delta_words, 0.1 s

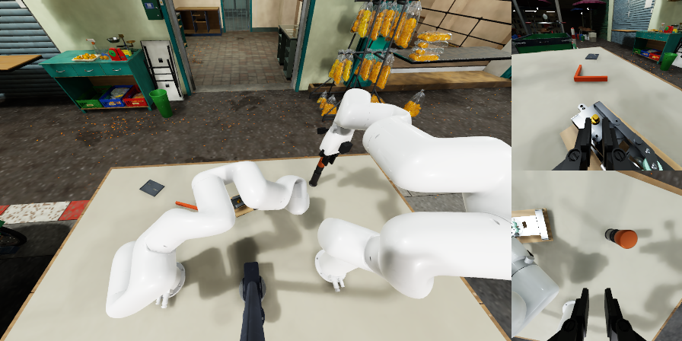R 308 514 507, 0 100 -1, 93 0 36, 21. L -32 725 443, -91 33 24, 26 1 97, 14. Camera 805, 0 76 65, 100 0 0

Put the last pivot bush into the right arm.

L left 1 down 3 near 1 close 4
